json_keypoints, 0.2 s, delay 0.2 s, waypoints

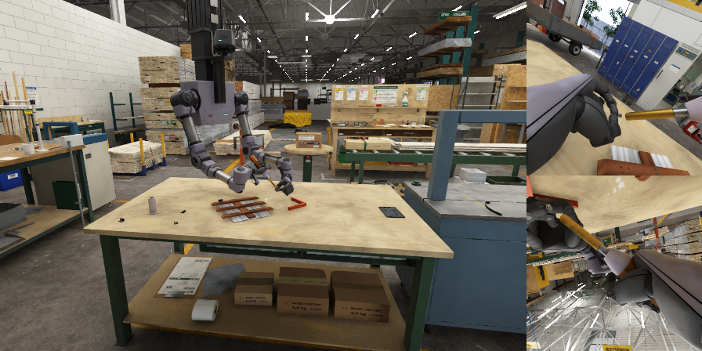R 464 40 1033, 38 80 47, -64 59 -49, 0, tips 35 63 104, 21 37 69, 5 36 69, -11 31 65, -25 29 62. L 533 23 884, -9 -92 -39, -98 15 -12, 0, tips 16 -42 108, 21 -52 109, 5 -44 67, -12 -41 60, -27 -39 54. Base. Camera 1480 -1182 1384, -64 73 -26, 75 66 0
{"right": {"points": [419.1, -55.8, 977.3, 470.7, 34.3, 1038.3, 457.8, 46.0, 1028.5], "thumb": [35.4, 62.7, 103.7], "index": [21.1, 37.0, 68.7], "middle": [5.0, 35.6, 68.7], "ring": [-10.5, 31.4, 64.6], "little": [-25.3, 29.5, 61.7]}, "left": {"points": [544.0, 133.2, 930.8, 523.4, 24.7, 882.7, 543.1, 21.8, 885.0], "thumb": [15.9, -41.5, 107.6], "index": [21.3, -51.8, 108.6], "middle": [5.0, -43.7, 67.4], "ring": [-11.5, -41.2, 59.7], "little": [-27.4, -38.6, 53.9]}, "base": [0.0, 0.0, 0.000]}

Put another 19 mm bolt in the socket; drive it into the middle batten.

{"right": {"points": [408.8, -55.8, 995.4, 461.0, 34.0, 1056.4, 448.1, 45.8, 1046.7], "thumb": [34.2, 64.5, 103.1], "index": [21.1, 44.8, 57.6], "middle": [6.0, 45.4, 58.8], "ring": [-11.5, 40.8, 52.3], "little": [-26.3, 38.4, 48.6]}, "left": {"points": [547.2, 136.9, 920.3, 527.5, 28.3, 872.1, 547.2, 25.5, 874.5], "thumb": [16.7, -43.9, 106.3], "index": [21.4, -48.4, 106.9], "middle": [5.0, -43.7, 67.0], "ring": [-11.4, -40.2, 60.9], "little": [-27.1, -37.7, 54.4]}, "base": [0.4, 0.1, 0.000]}
